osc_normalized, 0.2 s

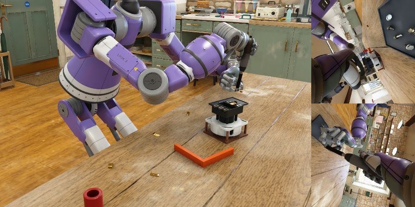R 546 214 1010, 66 61 -43, -65 75 7, 0, tips 64 96 79, 21 38 83, 6 33 75, -11 30 69. L 483 197 865, 79 -57 -22, 58 81 -2, 0, tips 18 -41 106, 19 -54 107, 7 -45 63, -10 -44 56. Base. Camera 888 -944 1254, -54 77 -36, 82 57 0

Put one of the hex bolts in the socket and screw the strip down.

[0.000, 0.000, 0.000, 0.000, 0.000, 0.000, 1.00, 0.000, 0.000, 0.000, 0.000, 0.000, 0.000, 0.000, 0.000, 0.000, 0.000, 0.000, 0.000, 0.001, 0.000, 0.005, -0.002, -0.011, 0.002, 1.00, 0.000, 0.000, 0.000, 0.000, 0.000, 0.000, 0.000, 0.000, 0.000, 0.000, 0.000, 0.000, 0.000, 0.000, 0.000]
